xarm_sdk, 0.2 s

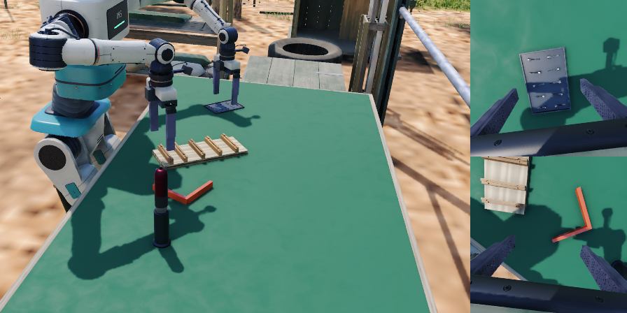R 378 -328 927, 0 0 -100, 57 -82 0, 128. L 476 335 810, 0 0 -100, 68 -73 0, 122. Base. Camera 729 -1654 1598, -9 88 -47, 99 13 6
right.set_servo_cartesian([378.3, -328.5, 927.2, -180.0, -0.2, 34.5])
right.set_gripper_position(850)
left.set_servo_cartesian([475.6, 334.6, 810.4, -179.7, -0.1, 43.1])
left.set_gripper_position(810)
base.move(0.0, 0.0, 0.0)

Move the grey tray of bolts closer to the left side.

left.set_servo_cartesian([474.5, 335.8, 800.8, -179.7, -0.1, 43.1])
left.set_gripper_position(757)
